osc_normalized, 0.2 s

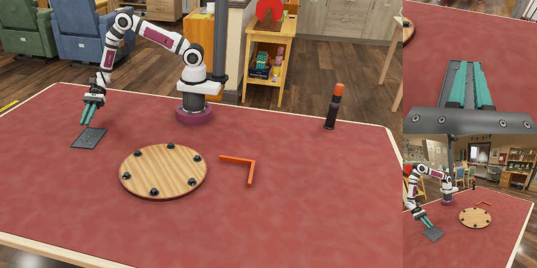R 295 -366 73, 91 11 -41, 13 -99 1, 11. Camera 1225 368 724, -81 -22 -54, -27 96 1

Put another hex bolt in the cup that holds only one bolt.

[-0.137, -0.091, -0.143, 0.023, -0.085, -0.020, 0.73]
